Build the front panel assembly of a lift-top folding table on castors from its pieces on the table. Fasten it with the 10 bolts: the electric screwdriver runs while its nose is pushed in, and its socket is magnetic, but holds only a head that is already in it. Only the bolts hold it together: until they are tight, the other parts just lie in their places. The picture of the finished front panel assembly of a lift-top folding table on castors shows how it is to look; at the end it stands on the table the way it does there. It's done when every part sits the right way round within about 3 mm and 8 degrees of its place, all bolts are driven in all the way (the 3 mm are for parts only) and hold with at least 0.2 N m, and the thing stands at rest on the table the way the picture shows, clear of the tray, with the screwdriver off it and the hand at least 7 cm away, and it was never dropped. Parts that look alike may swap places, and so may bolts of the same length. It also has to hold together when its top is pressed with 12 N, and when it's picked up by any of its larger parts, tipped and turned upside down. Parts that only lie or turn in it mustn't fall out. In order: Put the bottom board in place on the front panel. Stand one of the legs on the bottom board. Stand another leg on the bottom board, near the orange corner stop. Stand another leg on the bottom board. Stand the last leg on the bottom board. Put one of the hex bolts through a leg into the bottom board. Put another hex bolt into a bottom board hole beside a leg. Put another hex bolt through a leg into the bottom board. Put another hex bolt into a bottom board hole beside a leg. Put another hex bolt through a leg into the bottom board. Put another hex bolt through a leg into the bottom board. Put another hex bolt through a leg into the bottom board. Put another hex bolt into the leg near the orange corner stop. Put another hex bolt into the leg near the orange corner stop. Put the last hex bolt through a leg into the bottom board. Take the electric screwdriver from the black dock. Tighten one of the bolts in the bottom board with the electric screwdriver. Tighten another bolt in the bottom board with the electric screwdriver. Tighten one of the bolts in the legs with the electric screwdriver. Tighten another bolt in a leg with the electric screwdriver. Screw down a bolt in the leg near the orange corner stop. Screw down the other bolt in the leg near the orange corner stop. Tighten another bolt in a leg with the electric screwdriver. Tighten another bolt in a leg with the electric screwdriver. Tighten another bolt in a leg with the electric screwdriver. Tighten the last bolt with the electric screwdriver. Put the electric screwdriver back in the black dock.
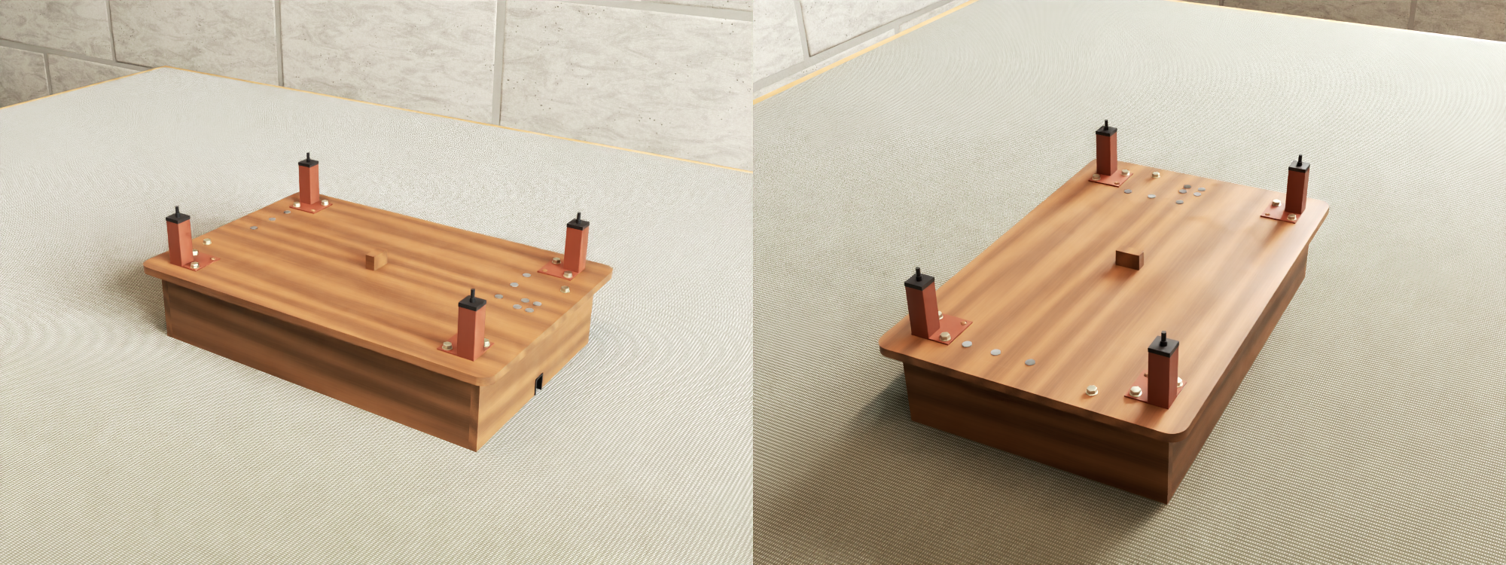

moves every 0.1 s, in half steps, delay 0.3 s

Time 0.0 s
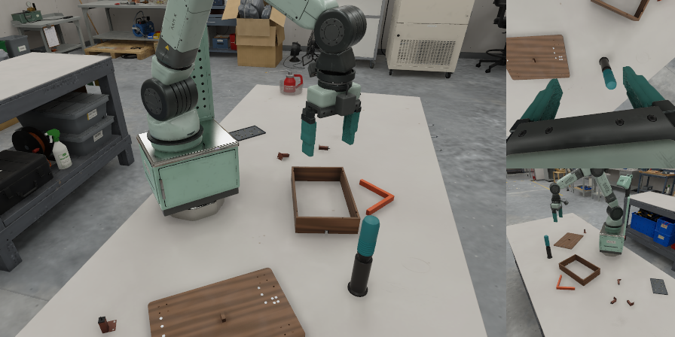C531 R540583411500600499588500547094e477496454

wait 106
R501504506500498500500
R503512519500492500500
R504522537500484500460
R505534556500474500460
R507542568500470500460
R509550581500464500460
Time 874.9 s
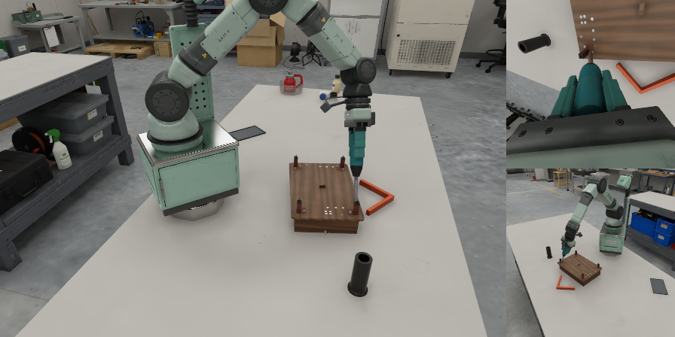C531 R573619464501591459500541591037e510514484

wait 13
R500492498502500500500
R500478490508500499500
R499458480514500500500
R499438469522500502500
R499428459528500501500
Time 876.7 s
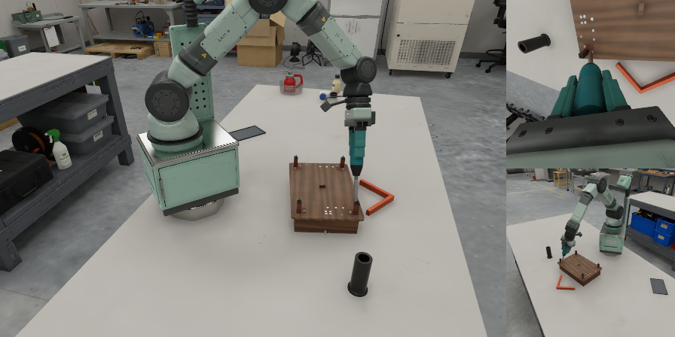C531 R573618464501592460500540592037e509513482

R492430452531500499500
R488448449529500499500
R488486451526500500500
R488516460522500502500
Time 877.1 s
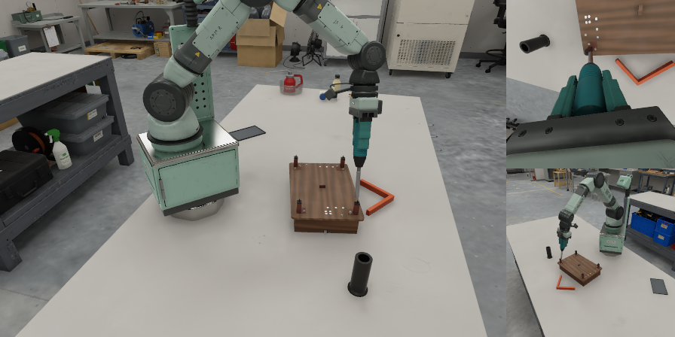C531 R573607458500597475500525597037e503508472

R490522474514500500500
R494514487508500499500
R497508491
R499504496502500500500
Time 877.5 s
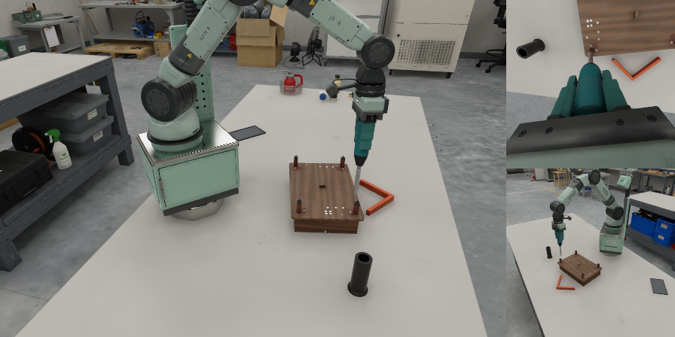C531 R570604447501600496500504600037e498507458

hold
hold
R500498500
hold
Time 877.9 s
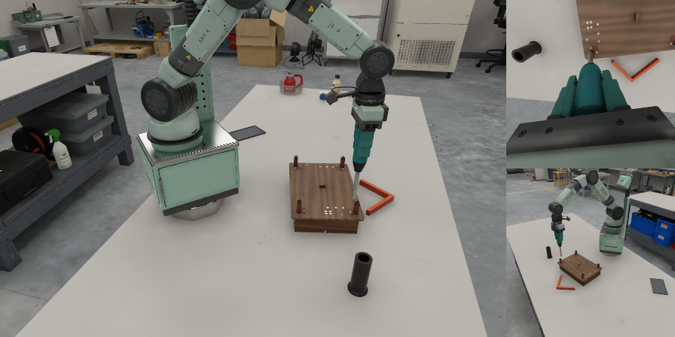C531 R569606445501600499500501600037e498507457

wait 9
R500502498
R496518497502500498500
R494532497
R496538497
R498534498502502500500
R498526500
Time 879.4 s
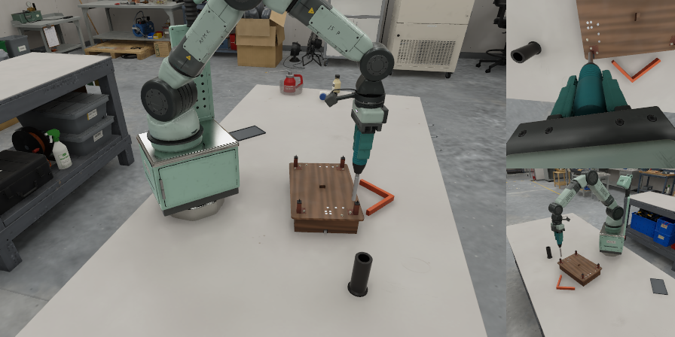C531 R568609445501600500500500600037e499508456

R500514500500500500500
R500506500
R500502500
hold
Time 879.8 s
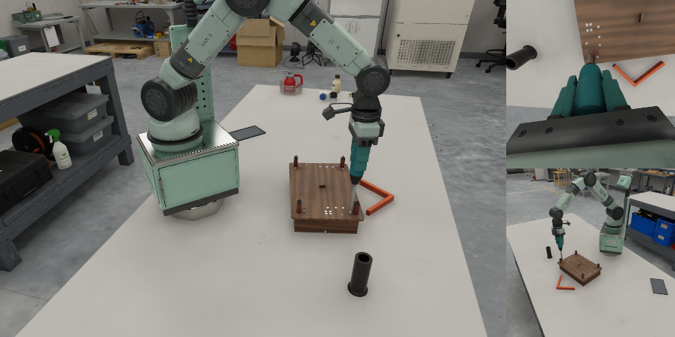C531 R568616444501600501501499600037e502511454

R500500500
hold
hold
hold
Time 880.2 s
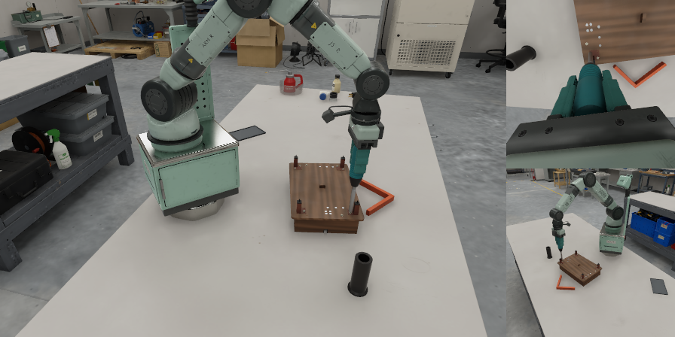C531 R568617444501600501500499600037e502511454

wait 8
R502498502
hold
hold
hold
hold
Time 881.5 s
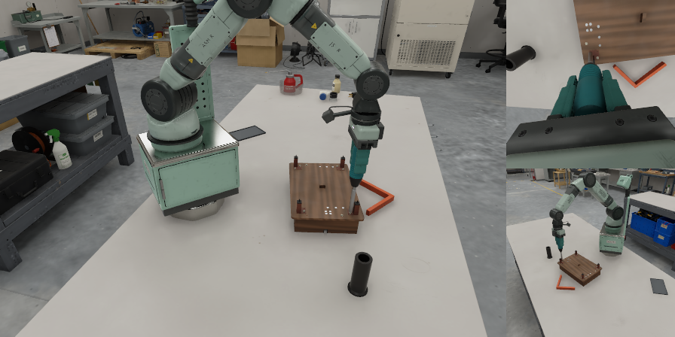C531 R568617445501600501500499600037e502511454

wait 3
R500500500
R500506500
R500512500
R500514500
R500512500
hold
R500510500
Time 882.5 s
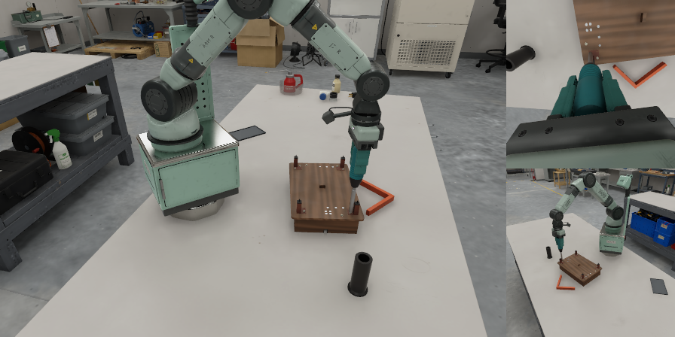C531 R568618445501600501500499600037e503512454

R500512502
hold
R500512500
R498510500
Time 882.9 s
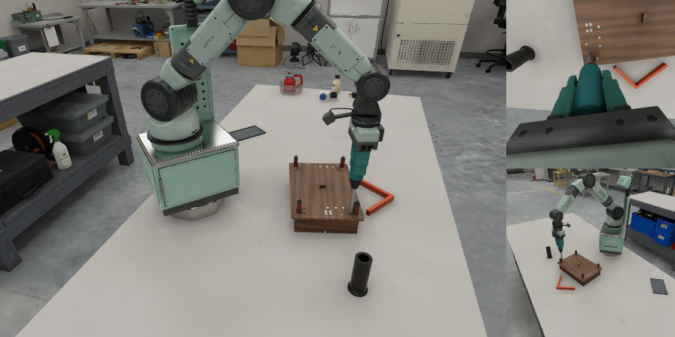C531 R569618445501600501500499600037e503512454

R500512500
R500512500
hold
hold
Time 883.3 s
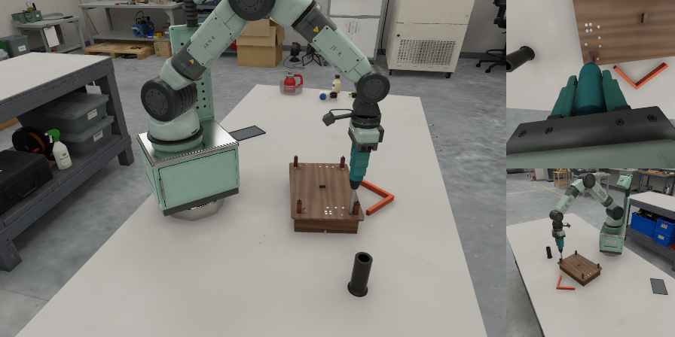C531 R568619445501600500500500600037e503512454

hold
R500512500
R500514500
hold
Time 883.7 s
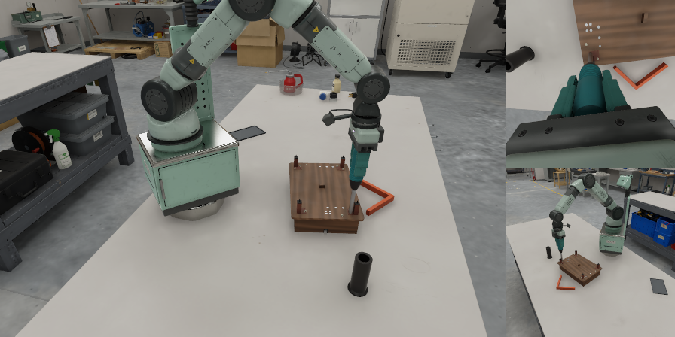C531 R568619445501600501500499600037e503512454

hold
hold
hold
hold
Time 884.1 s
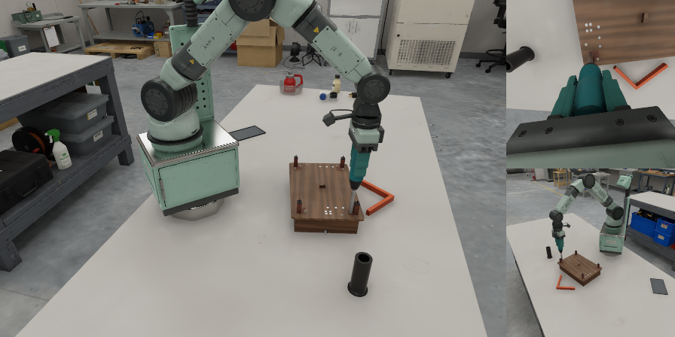C531 R569619445500600501500499600037e503513454

hold
hold
hold
hold
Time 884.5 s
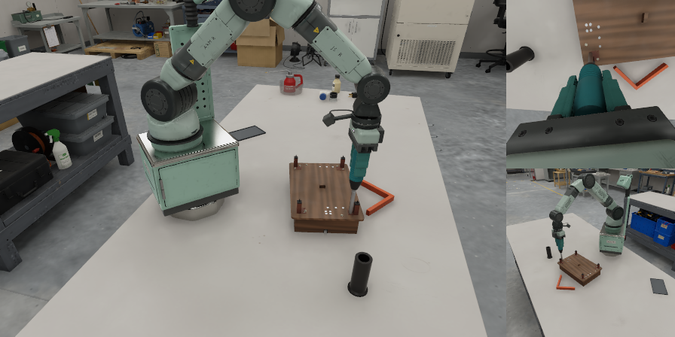C531 R569619445500600501500499600037e503513454

R498512500
hold
R500514500
hold
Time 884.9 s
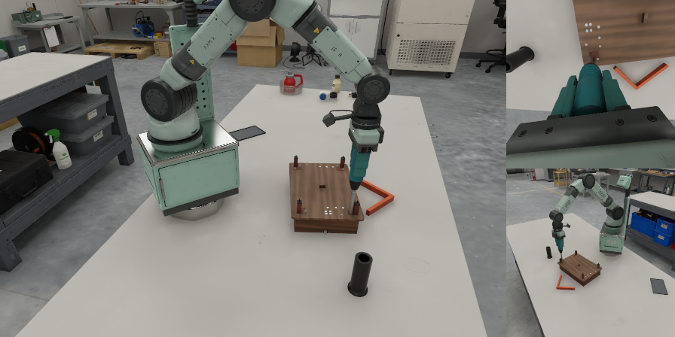C531 R569620445501600501500499600037e503513454

R500512500
hold
hold
R500512500
